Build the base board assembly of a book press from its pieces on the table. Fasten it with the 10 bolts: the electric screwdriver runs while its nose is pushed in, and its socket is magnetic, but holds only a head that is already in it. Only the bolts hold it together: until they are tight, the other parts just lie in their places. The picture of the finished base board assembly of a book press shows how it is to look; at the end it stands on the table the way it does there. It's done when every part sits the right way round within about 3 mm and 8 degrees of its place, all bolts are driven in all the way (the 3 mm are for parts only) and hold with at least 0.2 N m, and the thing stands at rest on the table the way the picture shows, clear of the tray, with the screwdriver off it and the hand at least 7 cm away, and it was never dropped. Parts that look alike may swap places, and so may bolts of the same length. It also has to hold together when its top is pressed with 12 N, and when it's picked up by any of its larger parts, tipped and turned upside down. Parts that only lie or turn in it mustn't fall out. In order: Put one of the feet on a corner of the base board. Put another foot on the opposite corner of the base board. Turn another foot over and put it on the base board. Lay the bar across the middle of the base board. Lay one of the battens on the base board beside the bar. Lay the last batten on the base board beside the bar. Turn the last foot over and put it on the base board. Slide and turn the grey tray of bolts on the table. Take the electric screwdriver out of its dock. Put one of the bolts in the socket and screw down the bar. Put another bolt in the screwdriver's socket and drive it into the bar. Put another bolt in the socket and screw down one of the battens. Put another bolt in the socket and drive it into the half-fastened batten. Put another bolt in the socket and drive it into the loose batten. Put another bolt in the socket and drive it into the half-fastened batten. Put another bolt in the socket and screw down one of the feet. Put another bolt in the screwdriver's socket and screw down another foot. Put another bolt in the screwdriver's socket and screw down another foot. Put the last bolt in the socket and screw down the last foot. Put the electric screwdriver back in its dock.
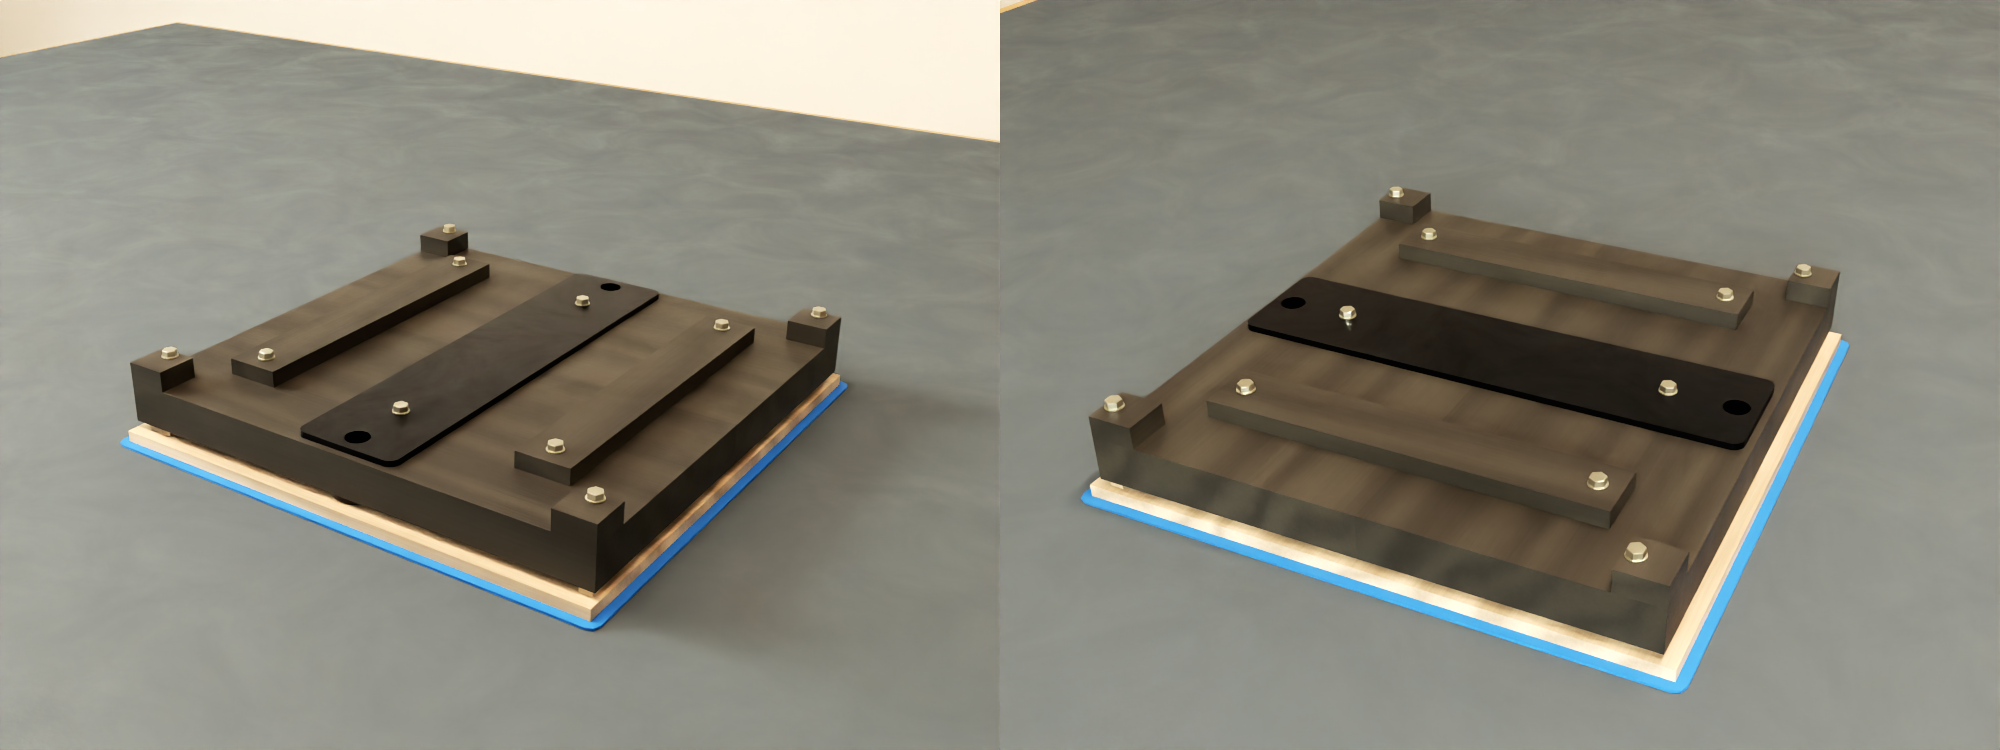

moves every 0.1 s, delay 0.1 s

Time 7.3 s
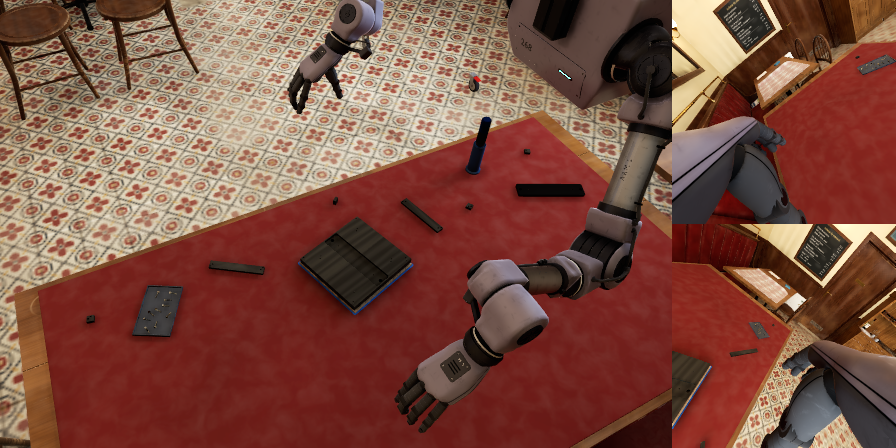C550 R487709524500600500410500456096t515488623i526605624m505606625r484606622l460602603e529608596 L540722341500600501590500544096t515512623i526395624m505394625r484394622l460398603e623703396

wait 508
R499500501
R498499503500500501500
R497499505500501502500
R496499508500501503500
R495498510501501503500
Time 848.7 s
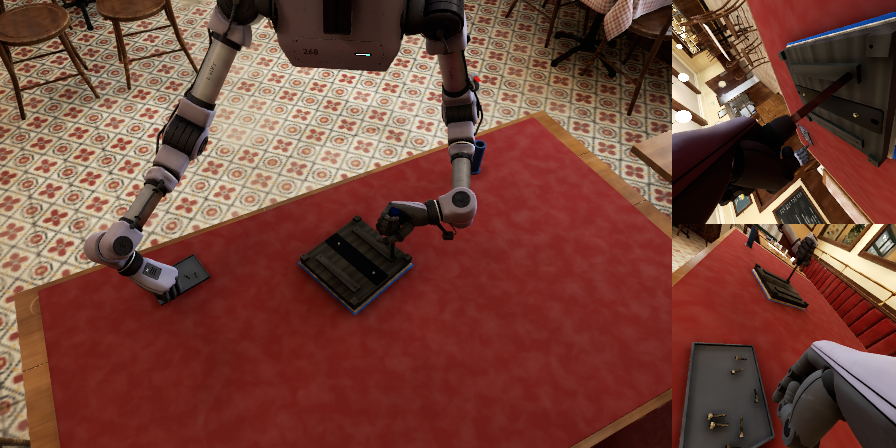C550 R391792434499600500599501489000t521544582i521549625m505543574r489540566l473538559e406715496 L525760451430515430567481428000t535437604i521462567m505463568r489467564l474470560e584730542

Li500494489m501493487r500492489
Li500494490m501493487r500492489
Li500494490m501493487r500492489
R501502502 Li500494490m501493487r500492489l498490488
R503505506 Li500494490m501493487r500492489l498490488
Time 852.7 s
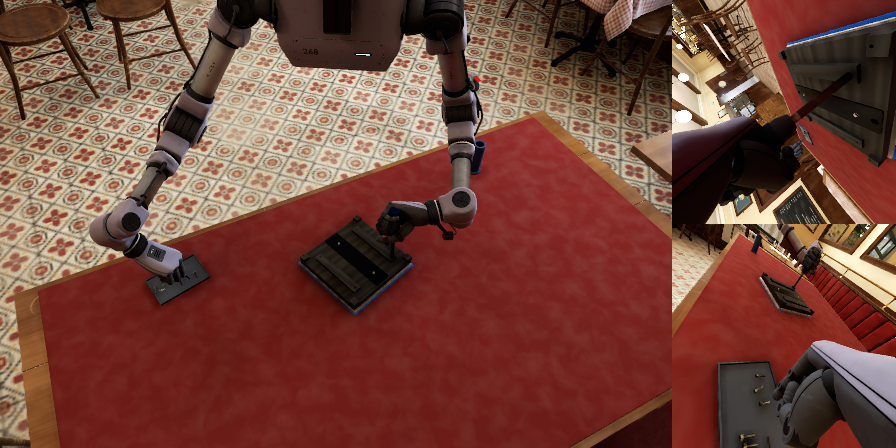C550 R392790445499600500599501489000t521544591i521557627m505543574r489540566l473538559e401721513 L525760451430515430567481428000t535437604i521462567m505463568r489467564l474470560e584730542

Rt496451525i504540496 Li500494490m501493487r500492489
Rt497462505i502525495 Li500494490m501493487r500492489
Rt499483498 Li500494490m501493487r500492489
Rt500493498 Li500494490m501493487r500492489
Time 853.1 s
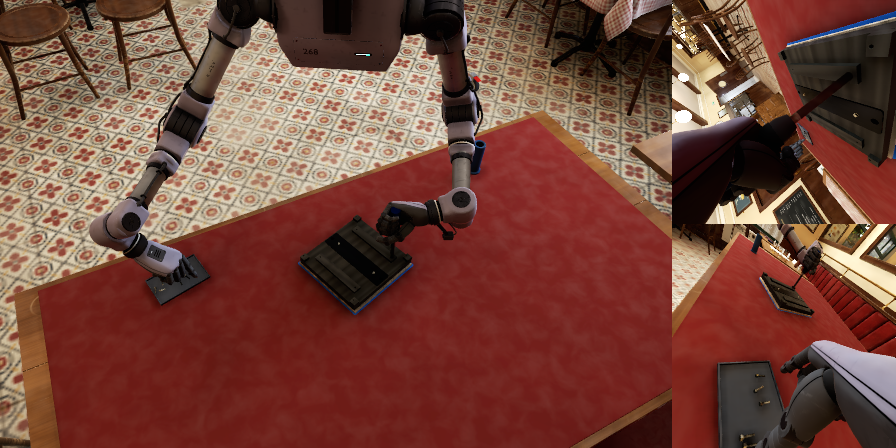C550 R392790445499600500599501489064t515492624i525600626m505543574r489540566l473538559e401721513 L525760451430515430567481428000t535437604i521462567m505463568r489467564l474470560e584730542

Rt500497499 Li500494490m501493487r500492489
Li500494490m501493487r500492489
Rt500506501i500501500 L501504501i500494490m501493487r500492489
Rt500510502i500497500 Li500494490m501493487r500492489
Rt500512501i500493500 Li500494490m501493487r500492489
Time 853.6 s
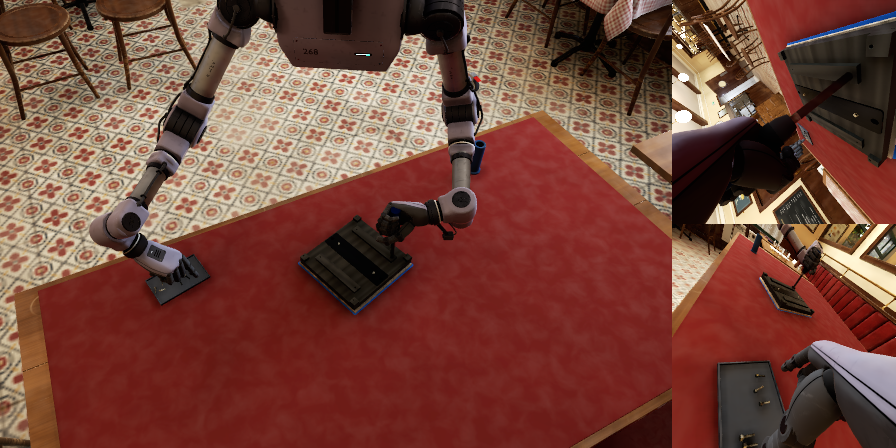C550 R392790445499600500599501489068t515490623i526602626m505543574r489540566l473538559e401721513 L525760451430515430567481428000t535437604i521462567m505463568r489467564l474470560e584730542

Rt500511499i499491500 Li500494490m501493487r500492489
Rt500511493i499491498 Li500494490m501493487r500492489
Rt500510488i499490493 Li500494489m501493487r500492489
Rt500510486i499490489 Li500494489m501493487r500492489
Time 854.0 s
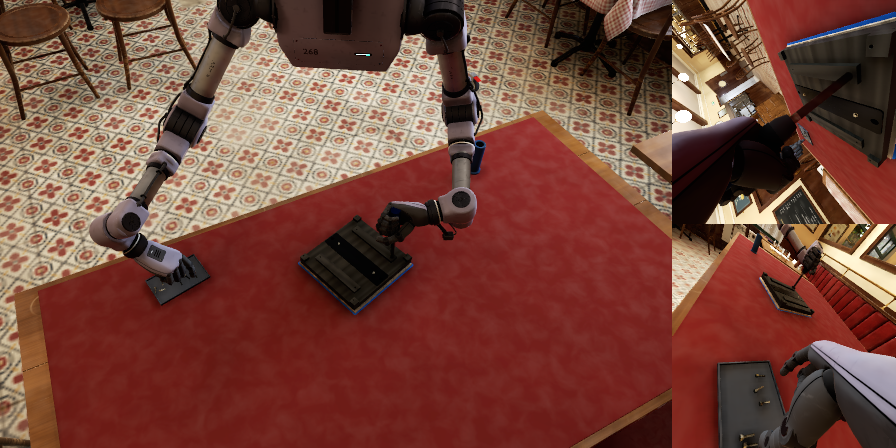C550 R392790445499600500599501489046t516506622i524591625m505543574r489540566l473538559e401721513 L525760451430516430567481428000t535437604i521462567m505463568r489467564l474470560e584730542

Rt500510491i500491487 Li500494490m501493487r500492489
Rt500510496i500492491 Li500494490m501493487r500492489
Rt500510499i499491496 Li500494490m501493487r500492489
Rt500510499i499490499 Li500494490m501493487r500492489
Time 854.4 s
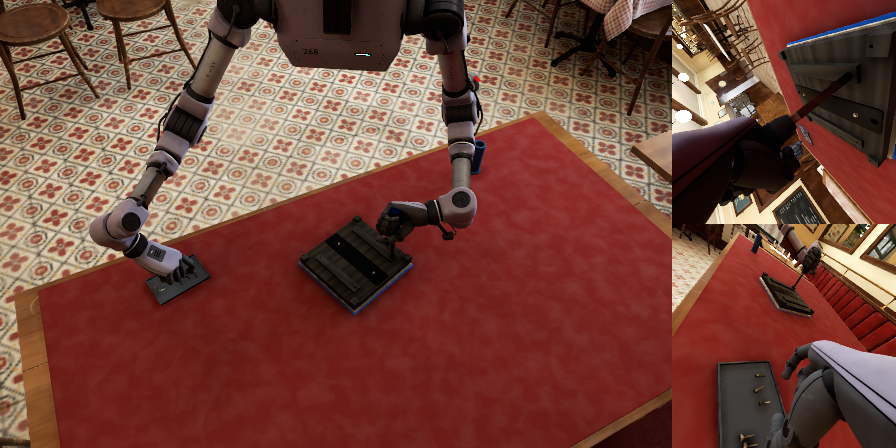C550 R392790445499600500599501489026t516519609i524577611m505543574r489540566l473538559e401721513 L525760451430516430567481428000t535437604i521462567m505463568r489467564l474470560e584730542

Rt500510499i499490499 Li500494490m501493487r500492489
Rt500506500i500494500 Li500494490m501493487r500492489
Rt500503500i500495500 Li500494490m501493487r500492489
Rt500497500i500499499 Li500494490m501493487r500492489
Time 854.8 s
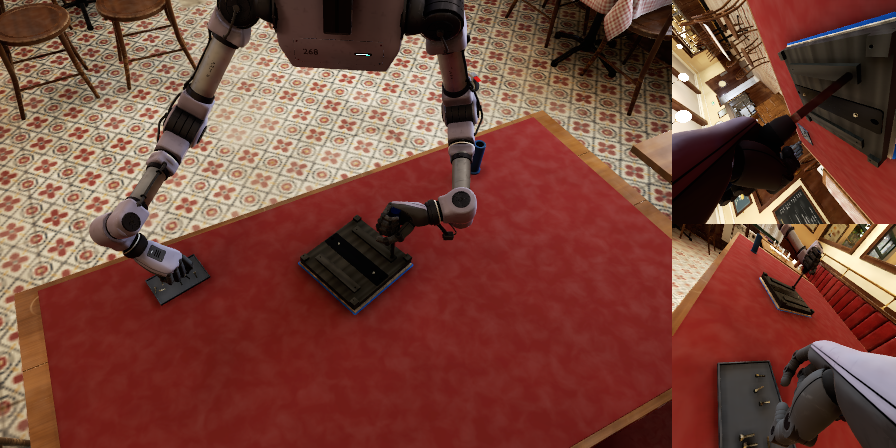C550 R392790445499600500599501489010t516530608i523566610m505543574r489540566l473538559e401721513 L525760451430516430567481428000t535437604i521462567m505463568r489467564l474470560e584730542

Rt500500497i499491496m500500499r500500498l500500499 Li500494490m501493487r500492489
Rt502510494i499484492m500500497r500500497l500500497 Li500494490m501493487r500492489
Rt502518491i498480489m500500497r500500497 Li500494490m501493487r500492489
Rt501514495i499490495m500500497r500500497l500500498 Li500494490m501493487r500492489
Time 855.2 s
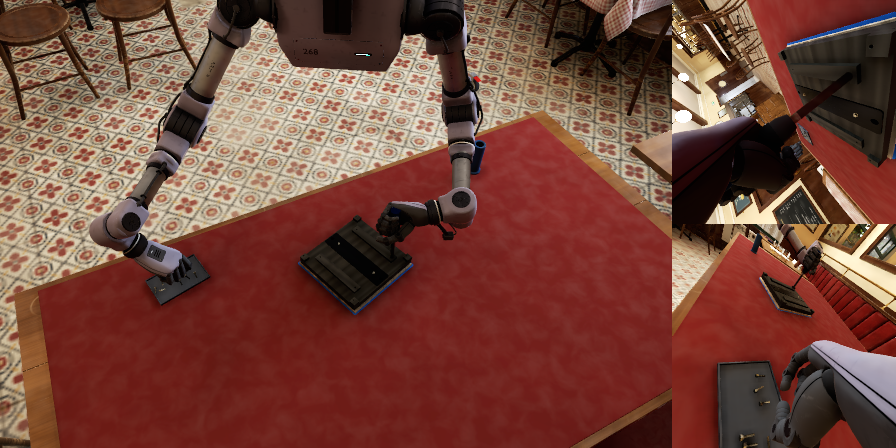C550 R392790445499600500599501489001t516533606i522555606m505543572r489540564l473538558e401721513 L525760451430516430567481428000t535437604i521462567m505463568r489467564l474470560e584730542

R502503497t499494504i501511507m500500503r500500503l500500503 Li500494490m501493486r500492489
R505506494 Li500494490m501493486r500492489l498490488
R506507492t499493504 Li500494490m501493487r500492489l498490488
R505506493i500503501 Li500494490m501493487r500492489
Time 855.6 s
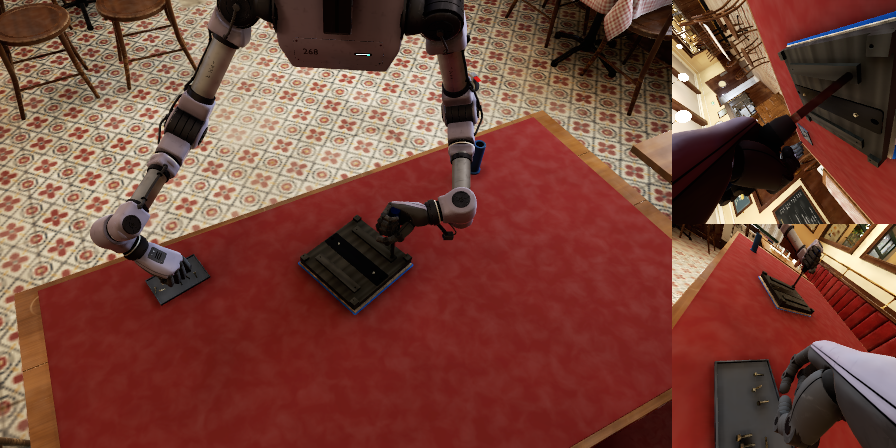C550 R393791444499600500599501489000t516535606i522558609m505543573r489540565l473538559e403721511 L525760451430516430567481428000t535437604i521462567m505463568r489467564l474470560e584730542

R504504495 Li500494490m501493487r500492489l498490489
Li500494490m501493487r500492489
Li500494490m501493487r500492489
Li500494490m501493487r500492489l498490489
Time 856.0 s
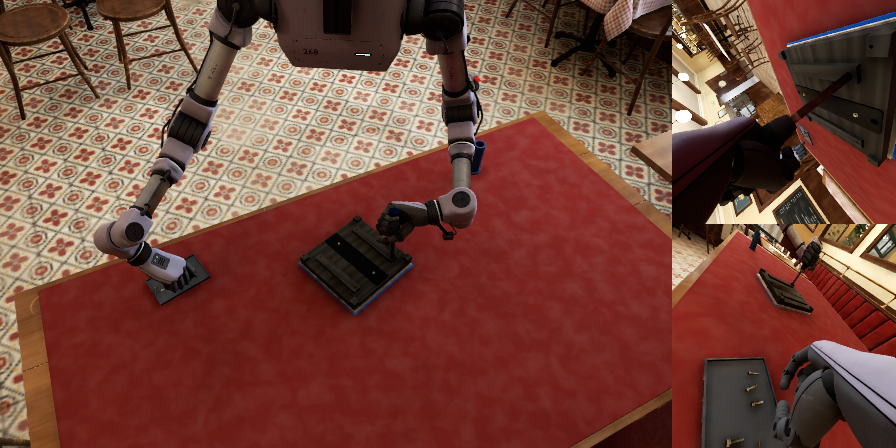C550 R394793441499600500599501489005t515532608i522561610m505543574r489540566l473538560e405721508 L525760451430515430567481428000t535437604i521462567m505463568r489467564l474470560e584730542

Li500494490m501493487r500492489l498490489
R500500501 Li500494490m501493487r500492489l498490489
Li500494490m501493487r500492489
Li500494490m501493487r500492489
Li500494490m501493487r500492489
Li500494490m501493487r500492489
Li500494490m501493487r500492489
Li500494490m501493487r500492489
Li500494490m501493487r500492489
Li500494490m501493487r500492489
Li500494490m501493487r500492489
Li500494490m501493487r500492489
Li500494490m501493487r500492489
Li500494490m501493487r500492489
Li500494489m501493487r500492489
Li500494489m501493487r500492489
Li500494490m501493487r500492489
Li500494490m501493487r500492489
Li500494490m501493487r500492489
Li500494490m501493487r500492489
Li500494490m501493487r500492489
Li500494490m501493487r500492489
Li500494490m501493487r500492489
Li500494490m501493487r500492489
Li500494490m501493487r500492489
Li500494490m501493487r500492489
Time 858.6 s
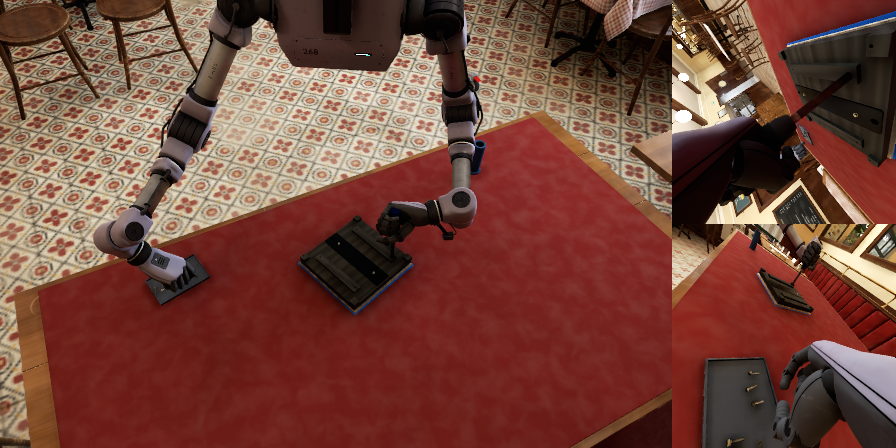C550 R394793442499600500599501489005t515532608i522561610m505543574r489540566l473538560e405721508 L525760451430516430567481428000t535437604i521462567m505463568r489467564l474470560e584730542

Li500494490m501493487r500492489
Li500494490m501493487r500492489l498490488
Li500494490m501493487r500492489l498490488
Li500494490m501493487r500492489
Li500494490m501493487r500492489l498490489
Li500494490m501493487r500492489
Li500494490m501493487r500492489
Li500494490m501493487r500492489l498490489
Li500494490m501493487r500492489l498490489
Li500494490m501493487r500492489l498490489
Li500494490m501493487r500492489l498490489
Li500494490m501493487r500492489l498490489
Li500494490m501493487r500492489l498490489
Li500494490m501493487r500492489l498490489
Li500494490m501493487r500492489
Li500494490m501493487r500492489
Li500494490m501493487r500492489
Li500494490m501493487r500492489
Li500494490m501493487r500492489
Li500494490m501493487r500492489
Li500494490m501493487r500492489
R500504503 Li500494490m501493487r500492489
R499509506 Li500494490m501493487r500492489
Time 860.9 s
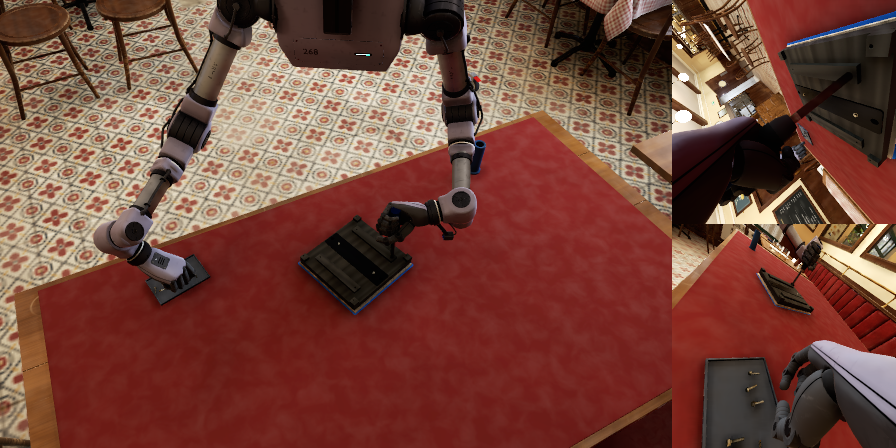C550 R394793442499600500599501489005t515532608i522561610m505543574r489540566l473538560e405721508 L525760451430515430567481428000t535437604i521462567m505463568r489467564l474470560e584730542

R499513508500499500500 Li500494490m501493487r500492489
R499514508 Li500494490m501493487r500492489
R499514506 Li500494490m501493487r500492489
R500512503 Li500494490m501493487r500492489l498490488
